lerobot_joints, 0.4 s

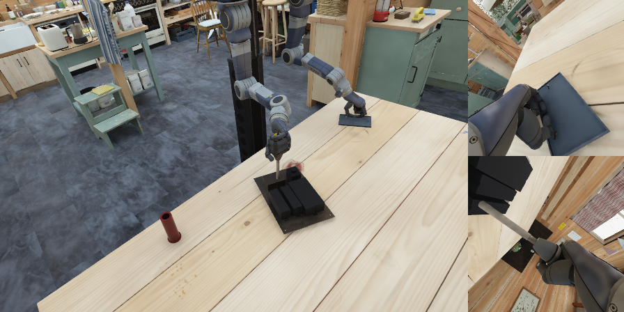R joints 7 9 10 85 -74 -37 -17, 502 -504 993, -1 -100 -9, 100 0 -9, 0, tips 36 63 103, 20 35 71, 5 34 70, -9 31 65, -22 31 61. L joints 4 -6 -13 85 -28 -51 48, 435 206 758, 0 0 -100, -89 -46 -1, 2, tips 18 -34 106, 19 -60 107, 6 -43 74, -10 -41 66, -21 -39 60. Torso joints 677. Base. Camera 1006 -996 1562, -63 46 -62, 66 74 -12
{"right_j1.pos": 7.1, "right_j2.pos": 8.6, "right_j3.pos": 10.4, "right_j4.pos": 85.5, "right_j5.pos": -74.4, "right_j6.pos": -37.0, "right_j7.pos": -17.0, "right_grip.pos": 0, "right_thumb_x.pos": 35.8, "right_thumb_y.pos": 62.7, "right_thumb_z.pos": 103.1, "right_index_x.pos": 19.6, "right_index_y.pos": 35.2, "right_index_z.pos": 71.0, "right_middle_x.pos": 5.4, "right_middle_y.pos": 34.1, "right_middle_z.pos": 70.1, "right_ring_x.pos": -8.9, "right_ring_y.pos": 31.0, "right_ring_z.pos": 64.8, "right_little_x.pos": -22.1, "right_little_y.pos": 31.3, "right_little_z.pos": 60.7, "left_j1.pos": 4.4, "left_j2.pos": -6.0, "left_j3.pos": -12.7, "left_j4.pos": 85.3, "left_j5.pos": -28.4, "left_j6.pos": -50.9, "left_j7.pos": 47.6, "left_grip.pos": 3, "left_thumb_x.pos": 17.7, "left_thumb_y.pos": -34.1, "left_thumb_z.pos": 106.2, "left_index_x.pos": 18.6, "left_index_y.pos": -59.7, "left_index_z.pos": 107.2, "left_middle_x.pos": 5.8, "left_middle_y.pos": -43.3, "left_middle_z.pos": 74.2, "left_ring_x.pos": -9.9, "left_ring_y.pos": -40.6, "left_ring_z.pos": 65.7, "left_little_x.pos": -21.1, "left_little_y.pos": -39.2, "left_little_z.pos": 59.7, "t1.pos": 676.6, "forward.pos": 0.0, "left.pos": 0.0, "turn_left.pos": 0.0}

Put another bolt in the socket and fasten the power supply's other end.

{"right_j1.pos": 7.0, "right_j2.pos": 8.7, "right_j3.pos": 10.4, "right_j4.pos": 85.5, "right_j5.pos": -74.0, "right_j6.pos": -37.2, "right_j7.pos": -17.2, "right_grip.pos": 0, "right_thumb_x.pos": 34.5, "right_thumb_y.pos": 65.6, "right_thumb_z.pos": 101.8, "right_index_x.pos": 20.7, "right_index_y.pos": 44.1, "right_index_z.pos": 57.4, "right_middle_x.pos": 5.1, "right_middle_y.pos": 44.1, "right_middle_z.pos": 60.1, "right_ring_x.pos": -10.9, "right_ring_y.pos": 41.0, "right_ring_z.pos": 51.8, "right_little_x.pos": -20.9, "right_little_y.pos": 40.2, "right_little_z.pos": 49.8, "left_j1.pos": 4.4, "left_j2.pos": -5.9, "left_j3.pos": -12.7, "left_j4.pos": 84.9, "left_j5.pos": -28.4, "left_j6.pos": -50.7, "left_j7.pos": 47.7, "left_grip.pos": 0, "left_thumb_x.pos": 17.7, "left_thumb_y.pos": -37.1, "left_thumb_z.pos": 106.1, "left_index_x.pos": 18.2, "left_index_y.pos": -57.2, "left_index_z.pos": 108.3, "left_middle_x.pos": 5.8, "left_middle_y.pos": -43.6, "left_middle_z.pos": 73.6, "left_ring_x.pos": -9.9, "left_ring_y.pos": -40.6, "left_ring_z.pos": 65.6, "left_little_x.pos": -20.7, "left_little_y.pos": -39.3, "left_little_z.pos": 59.0, "t1.pos": 676.5, "forward.pos": -0.1, "left.pos": -0.1, "turn_left.pos": 0.0}
